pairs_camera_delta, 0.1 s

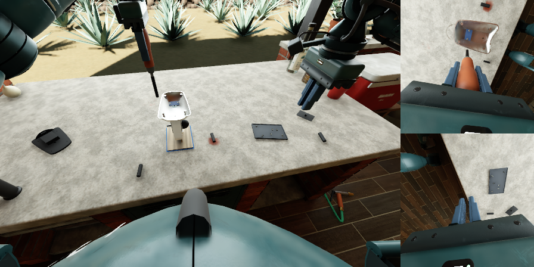R 278 -80 400, 0 69 73, -8 -73 68, 9. L -160 -237 449, 2 68 73, 14 72 -68, 34. Base. Camera 525, 0 -68 -73

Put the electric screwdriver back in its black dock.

R: position x=+0 y=+0 z=+0 grip=-1 | L: position x=+0 y=+0 z=-1 grip=-34 | base forward=-6 left=+29 turn_left=-0.5
